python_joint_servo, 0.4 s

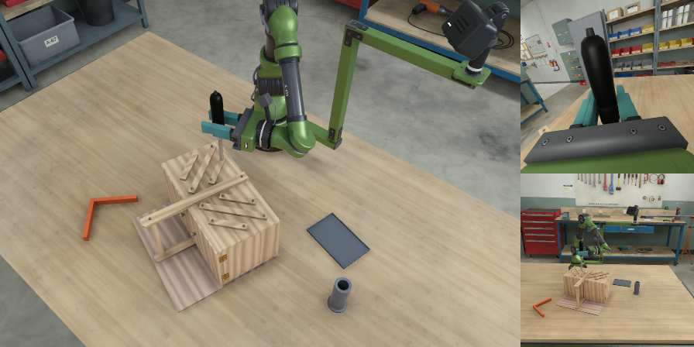R joints -44 16 5 120 -126 142 -96, 308 55 1065, 35 -94 0, -94 -35 0, 34. Camera 813 622 1745, -50 -41 -76, -63 77 0
arm.servo_j([-0.763, 0.274, 0.088, 2.091, -2.195, 2.482, -1.679])
arm.gripper.move(0.034)

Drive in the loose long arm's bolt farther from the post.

arm.servo_j([-0.762, 0.282, 0.089, 2.093, -2.192, 2.483, -1.667])
arm.gripper.move(0.000)
